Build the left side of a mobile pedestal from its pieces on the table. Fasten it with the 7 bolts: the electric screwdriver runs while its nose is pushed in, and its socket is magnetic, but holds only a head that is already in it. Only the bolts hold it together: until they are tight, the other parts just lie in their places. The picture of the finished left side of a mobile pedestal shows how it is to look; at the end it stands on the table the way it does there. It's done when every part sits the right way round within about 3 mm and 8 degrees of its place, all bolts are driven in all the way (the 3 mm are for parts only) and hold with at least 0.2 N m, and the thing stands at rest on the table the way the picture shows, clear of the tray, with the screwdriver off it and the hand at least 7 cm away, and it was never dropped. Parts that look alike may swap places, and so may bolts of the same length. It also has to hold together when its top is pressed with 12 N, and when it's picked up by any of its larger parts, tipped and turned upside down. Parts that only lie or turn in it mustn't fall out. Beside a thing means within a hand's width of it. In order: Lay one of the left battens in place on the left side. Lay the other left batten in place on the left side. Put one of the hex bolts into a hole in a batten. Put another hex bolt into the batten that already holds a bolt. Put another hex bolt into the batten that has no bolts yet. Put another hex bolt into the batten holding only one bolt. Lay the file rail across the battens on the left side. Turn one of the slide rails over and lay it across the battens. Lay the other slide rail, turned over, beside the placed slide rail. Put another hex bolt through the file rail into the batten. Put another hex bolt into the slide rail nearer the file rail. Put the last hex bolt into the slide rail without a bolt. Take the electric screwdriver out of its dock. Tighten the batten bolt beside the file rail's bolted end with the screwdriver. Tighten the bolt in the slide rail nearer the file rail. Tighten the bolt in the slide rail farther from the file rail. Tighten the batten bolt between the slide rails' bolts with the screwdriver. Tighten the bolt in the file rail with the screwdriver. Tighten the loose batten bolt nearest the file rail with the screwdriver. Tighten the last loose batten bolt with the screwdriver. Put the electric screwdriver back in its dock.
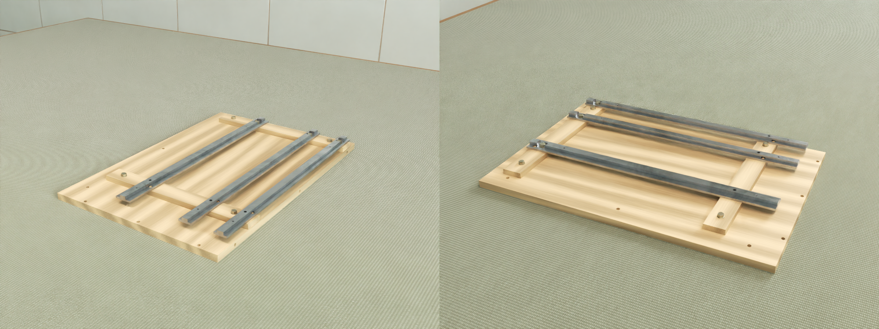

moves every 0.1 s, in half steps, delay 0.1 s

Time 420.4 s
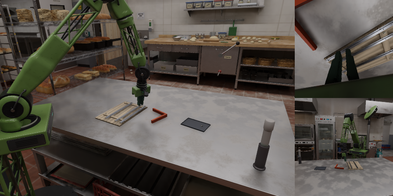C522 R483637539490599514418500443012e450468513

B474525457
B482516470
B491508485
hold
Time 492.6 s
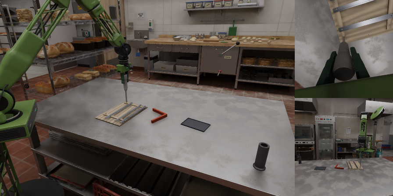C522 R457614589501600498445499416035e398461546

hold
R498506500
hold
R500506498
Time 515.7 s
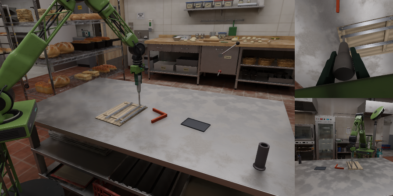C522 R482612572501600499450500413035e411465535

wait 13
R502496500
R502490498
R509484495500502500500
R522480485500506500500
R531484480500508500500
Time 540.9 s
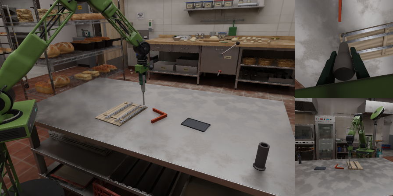C522 R489609568501600499448500415035e414466531

R489496507500504500500
R495498503
hold
hold
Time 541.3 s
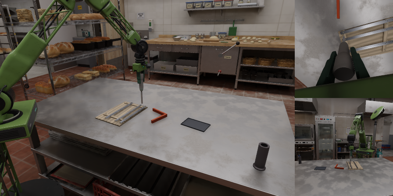C522 R486608570501600499445500416035e412464532

hold
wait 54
R503500496
R505502495
R505506495
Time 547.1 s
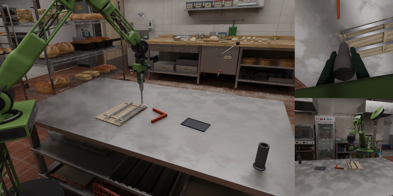C522 R487608569501600499445500416035e412465532

R505508497
R502510498
R500510500
R500508500
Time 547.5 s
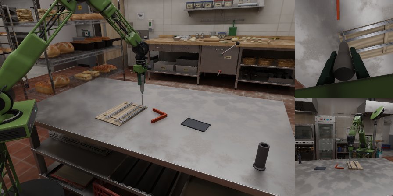C522 R488611569501600499445500416035e413466532

R500506500
R500506500
R500504500
R500508500
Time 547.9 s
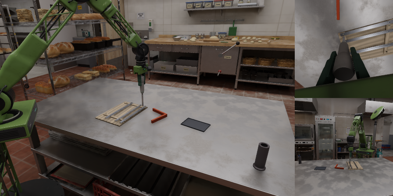C522 R488612569501600499445500416035e414467533

R500510500
R500508500
R500508500
R500508500
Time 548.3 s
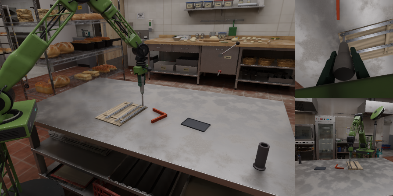C522 R488613569501600499445500416035e415467533

R498508500
hold
R500506500
hold
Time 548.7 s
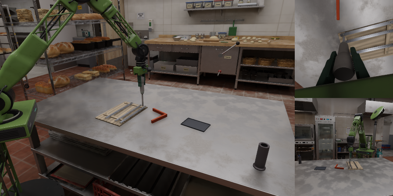C522 R488613569502600499445500416035e415467533

hold
hold
hold
hold
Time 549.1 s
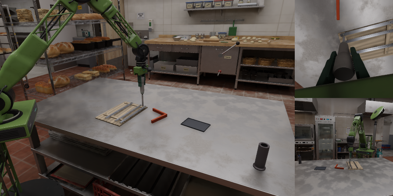C522 R488613569501600499445500416035e415467533

R498508500
hold
hold
hold
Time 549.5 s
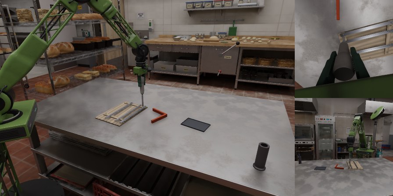C522 R488613569502600499445500416035e415467533

hold
hold
hold
R500508500
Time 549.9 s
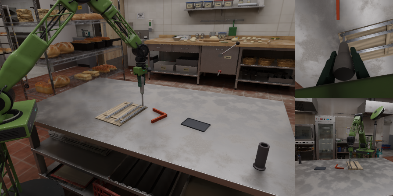C522 R488613569502600499445500416035e415467533

hold
hold
hold
R500508500
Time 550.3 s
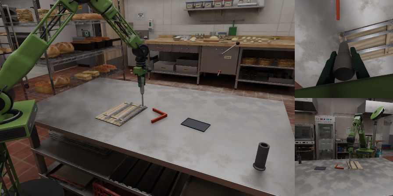C522 R488614569502600499445500416035e415468533

hold
R500508500
hold
hold
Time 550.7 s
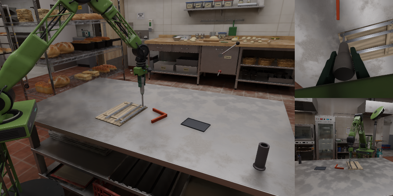C522 R488614569501600499445500416035e415468533

hold
hold
hold
hold
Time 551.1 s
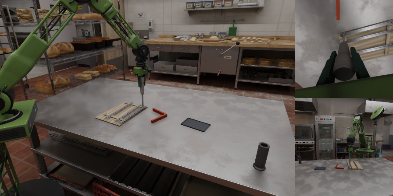C522 R488614569501600499445500416035e415468533

R500508500
hold
hold
hold
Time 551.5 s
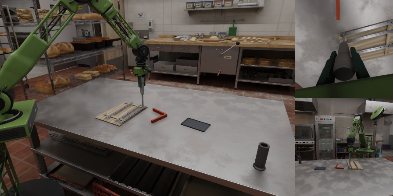C522 R488614569501600499445500416035e415468533

hold
hold
R500508500
hold
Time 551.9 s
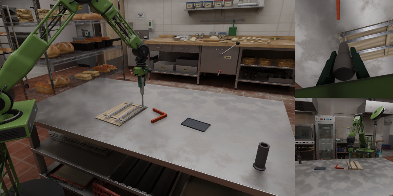C522 R488614569501600499446500416035e415468533

hold
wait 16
R498504500500498500500
R498502500500496500500
R500498500500494500500
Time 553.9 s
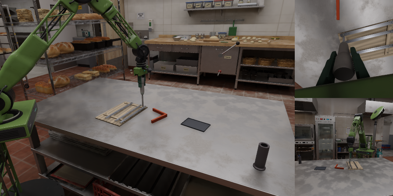C522 R488614569501600499446500416035e415468533

R500494502500494500500
R500490502500496500500
R500486500
R500488500
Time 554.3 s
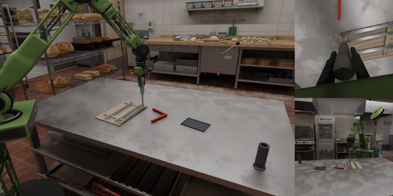C522 R488613569501600499449500414035e415467533

hold
hold
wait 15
R500496500
R498490500
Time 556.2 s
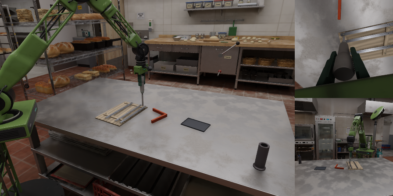C522 R488612569501600499449500414035e414467533

R489484507
R471480518
R453482530500502500500
R436490541500504500500
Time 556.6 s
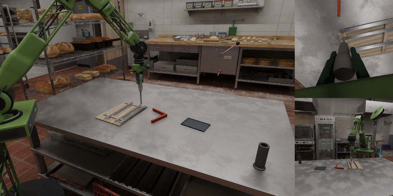C522 R483609572502600499449500414035e411464533

R427494548500504500500
R427494546500504500500
R436496536500504502500
R458498526500504502500
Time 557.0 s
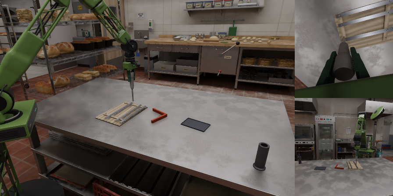C522 R468608581502600499446500416035e402460539

R478498515
R491498507
hold
hold
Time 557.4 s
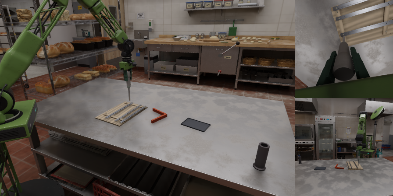C522 R463608584501600499445500416035e399459541

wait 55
R503500496
R507502495
R509506495
R508508497
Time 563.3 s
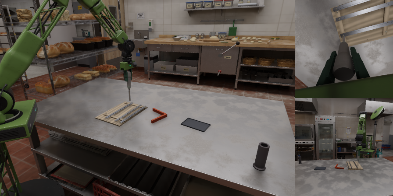C522 R464608584501600499445500416035e399459541

R506510499
R502510500
R498508500
R498506500
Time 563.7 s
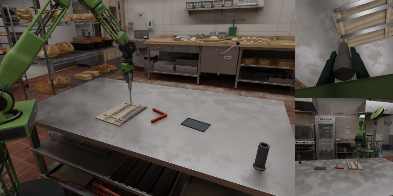C522 R465611583501600499445500416035e401460541

R500506500
R500508500
R500506500
R500504500
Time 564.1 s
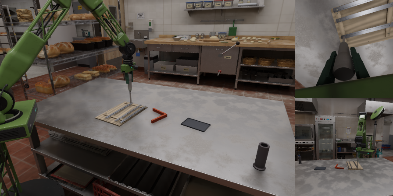C522 R465612583501600499445500416035e402461542

R500506500
R500508500
R500508500
hold
